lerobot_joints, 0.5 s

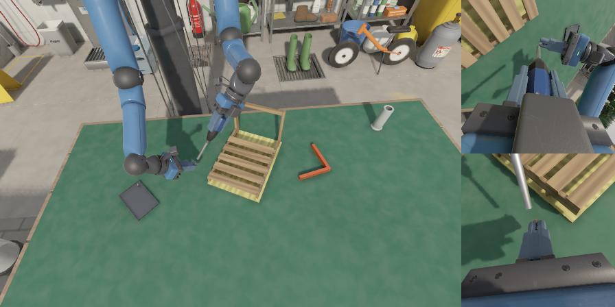R joints 21 16 61 43 -95 67, 491 -213 65, 2 73 -69, 100 -2 0, 2. L joints -21 14 93 36 -92 27, 487 -82 205, -2 -62 -78, 0 -78 62, 34. Torso joints 760. Base. Camera 994 -290 802, -52 26 -81, 53 85 -6
{"right_j1.pos": 21.3, "right_j2.pos": 15.9, "right_j3.pos": 61.3, "right_j4.pos": 42.9, "right_j5.pos": -95.0, "right_j6.pos": 66.9, "right_grip.pos": 2, "left_j1.pos": -21.0, "left_j2.pos": 14.5, "left_j3.pos": 92.7, "left_j4.pos": 36.3, "left_j5.pos": -91.7, "left_j6.pos": 26.8, "left_grip.pos": 36, "t1.pos": 759.6, "forward.pos": 0.0, "left.pos": 0.0, "turn_left.pos": 0.0}

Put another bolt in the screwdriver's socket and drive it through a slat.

{"right_j1.pos": 22.2, "right_j2.pos": 15.8, "right_j3.pos": 60.1, "right_j4.pos": 42.1, "right_j5.pos": -95.6, "right_j6.pos": 64.4, "right_grip.pos": 5, "left_j1.pos": -21.9, "left_j2.pos": 13.9, "left_j3.pos": 91.9, "left_j4.pos": 36.6, "left_j5.pos": -89.5, "left_j6.pos": 26.8, "left_grip.pos": 25, "t1.pos": 759.7, "forward.pos": 0.0, "left.pos": 0.0, "turn_left.pos": 0.0}
